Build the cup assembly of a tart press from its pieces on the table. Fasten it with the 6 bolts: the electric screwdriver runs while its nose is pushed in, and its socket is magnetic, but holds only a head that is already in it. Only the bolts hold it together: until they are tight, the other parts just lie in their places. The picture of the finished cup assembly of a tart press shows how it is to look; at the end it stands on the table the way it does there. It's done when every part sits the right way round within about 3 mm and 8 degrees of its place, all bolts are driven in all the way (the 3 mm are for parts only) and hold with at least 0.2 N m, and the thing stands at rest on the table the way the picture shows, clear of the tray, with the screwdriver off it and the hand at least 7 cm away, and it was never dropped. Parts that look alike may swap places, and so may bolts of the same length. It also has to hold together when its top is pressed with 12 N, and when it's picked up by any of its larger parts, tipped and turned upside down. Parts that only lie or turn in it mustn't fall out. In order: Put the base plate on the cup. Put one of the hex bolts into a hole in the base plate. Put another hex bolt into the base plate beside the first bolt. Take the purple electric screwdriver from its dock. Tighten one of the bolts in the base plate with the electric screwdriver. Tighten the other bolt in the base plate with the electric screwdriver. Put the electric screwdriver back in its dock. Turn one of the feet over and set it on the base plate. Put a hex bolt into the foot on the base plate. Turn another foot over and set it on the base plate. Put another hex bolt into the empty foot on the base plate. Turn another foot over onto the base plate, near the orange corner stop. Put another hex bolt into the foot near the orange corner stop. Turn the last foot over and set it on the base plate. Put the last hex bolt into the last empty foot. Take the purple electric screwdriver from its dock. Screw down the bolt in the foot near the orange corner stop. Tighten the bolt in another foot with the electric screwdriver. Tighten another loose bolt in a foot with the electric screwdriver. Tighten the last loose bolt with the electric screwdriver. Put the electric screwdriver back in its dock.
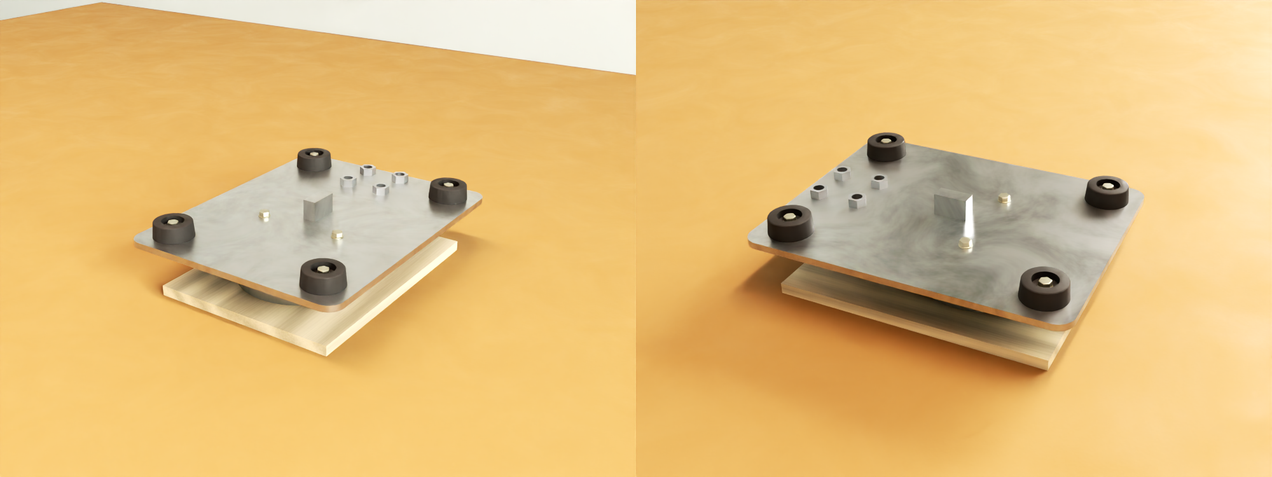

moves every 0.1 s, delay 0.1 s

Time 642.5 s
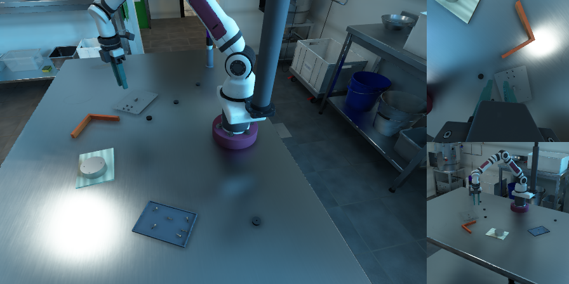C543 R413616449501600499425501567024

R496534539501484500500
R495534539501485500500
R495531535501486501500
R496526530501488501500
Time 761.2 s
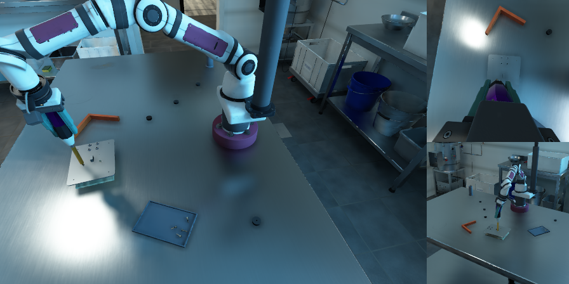C543 R398608372491596525596502528033

R500502499
R500501500
R500501500
R500502500
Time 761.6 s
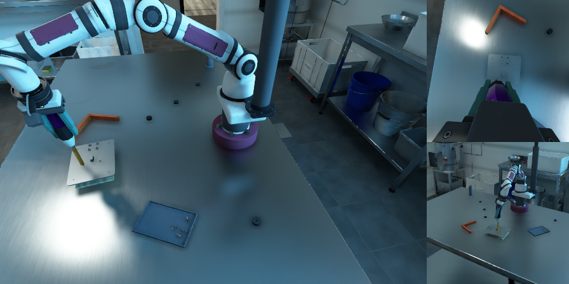C543 R398609372491596525596501528033

R501502500
hold
R501502501
R500503501
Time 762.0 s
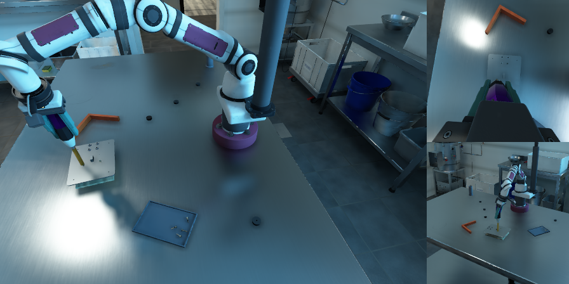C543 R398609372491596525596502528033

hold
R500503500
hold
R501503500
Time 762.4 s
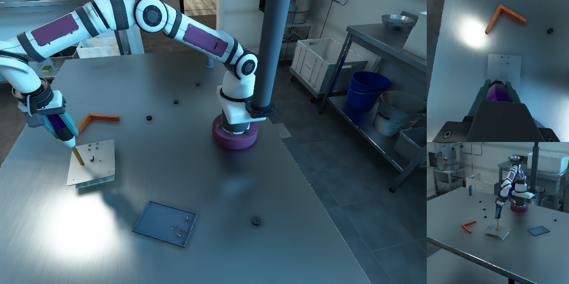C543 R398609372491596525596502528033

hold
R501503500
R500503500
hold
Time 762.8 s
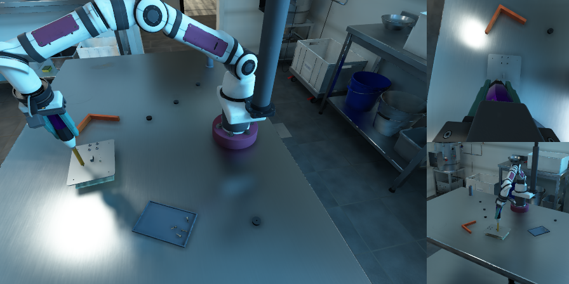C543 R398610372491596525596502528033

R500503501
hold
hold
R500503500
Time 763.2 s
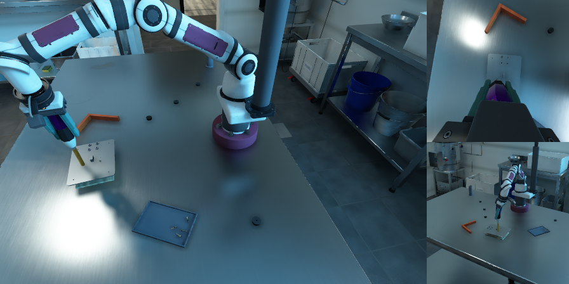C543 R398610372491597524596502528033

hold
R500504500
hold
hold
